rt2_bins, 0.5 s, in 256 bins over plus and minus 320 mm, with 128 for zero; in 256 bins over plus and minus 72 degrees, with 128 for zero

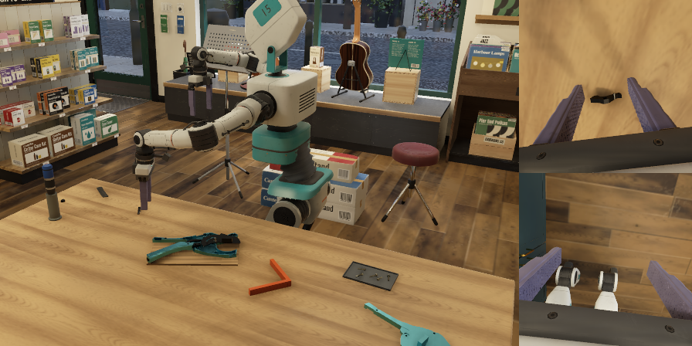R 487 -64 261, 0 0 -100, -1 -100 0, 128. L 379 502 41, 4 2 -100, -47 88 0, 65. Base. Camera -781 1865 868, 41 -83 -37, -89 -45 1

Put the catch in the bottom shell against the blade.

0 128 128 128 128 128 128 0 128 128 128 128 128 128 126 132 128 128
